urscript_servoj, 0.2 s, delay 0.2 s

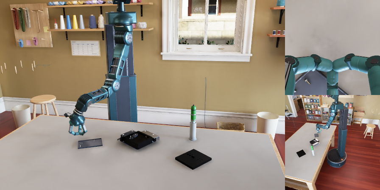R joints 47 22 69 -25 -64 -152, 339 -370 793, -20 4 -98, -27 96 9, 1, tips 0 -8 136, 7 4 136, -8 4 137. Torso joints 726. Base. Camera 1959 -369 1548, -92 24 -30, 26 96 -3
servoj([0.8244, 0.3807, 1.2035, -0.4399, -1.1210, -2.6463])
rq_move(254)
set_thumb([0.000, -0.008, 0.136])
set_index([0.007, 0.004, 0.136])
set_middle([-0.008, 0.004, 0.137])
set_torso([0.726])
set_base([0.000, 0.000, 0.0000])

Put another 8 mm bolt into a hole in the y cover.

servoj([0.6857, 0.2862, 1.3717, -0.5742, -1.2767, -2.2465])
rq_move(255)
set_thumb([0.000, -0.004, 0.134])
set_index([0.004, 0.003, 0.134])
set_middle([-0.002, 0.002, 0.132])
set_base([0.000, 0.000, 0.0004])
